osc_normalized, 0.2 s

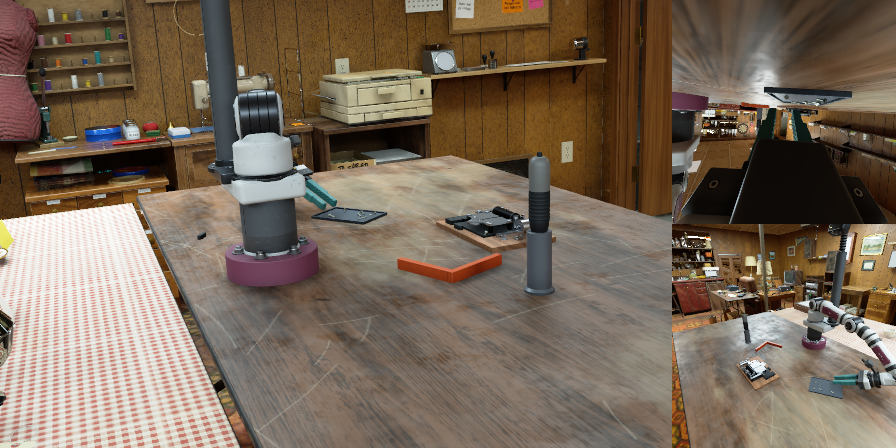R 215 338 36, 39 -83 -41, 90 43 0, 22. Camera -315 -1402 450, 29 92 -25, 95 -32 -7

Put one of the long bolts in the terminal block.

[0.000, 0.000, -0.027, 0.000, 0.000, 0.000, 0.74]
